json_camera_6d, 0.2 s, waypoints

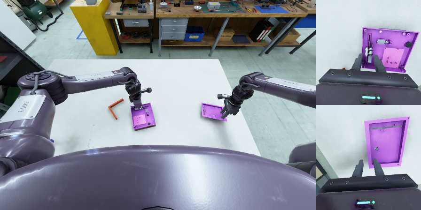R 439 64 712, -3 63 77, 23 -75 62, 30. L -132 -4 752, 0 43 90, 23 88 -42, 34. Base. Head 0 60. Camera 749, 0 -50 -87
{"right": {"position": [0.439, 0.064, 0.712], "rotation": [-0.973, -0.198, 0.119, 0.229, -0.748, 0.623], "gripper": 0.030}, "left": {"position": [-0.132, -0.004, 0.752], "rotation": [0.973, -0.209, 0.100, 0.232, 0.880, -0.415], "gripper": 0.034}, "base": [0.000, 0.000, 0.000], "head": [0.000, 1.048]}

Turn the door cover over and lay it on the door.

{"right": {"position": [0.433, 0.067, 0.717], "rotation": [-0.973, -0.198, 0.119, 0.228, -0.748, 0.623], "gripper": 0.030}, "left": {"position": [-0.132, -0.004, 0.752], "rotation": [0.973, -0.206, 0.107, 0.232, 0.877, -0.421], "gripper": 0.034}, "base": [0.000, 0.000, 0.000], "head": [0.000, 1.064]}
